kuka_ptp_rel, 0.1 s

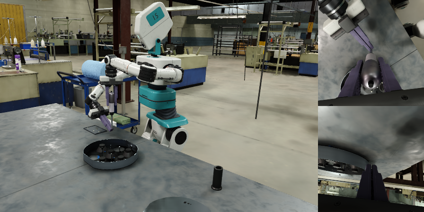R joints 59 25 -80 82 -63 53 -74, 416 84 835, -24 80 -55, -96 -29 0, 2. L joints 98 31 -84 106 -80 98 -23, 413 99 1002, 1 0 -100, -99 17 -1, 36. Torso joints 354. Base. Camera 932 1531 1409, -49 -83 -27, -86 50 3

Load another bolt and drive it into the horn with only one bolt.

R: GRIP(0.0)
L: PTP_REL {A1 0.06, A2 0.08, A3 0.00, A4 0.35, A5 0.17, A6 -0.02, A7 1.56}
L: GRIP(0.4)
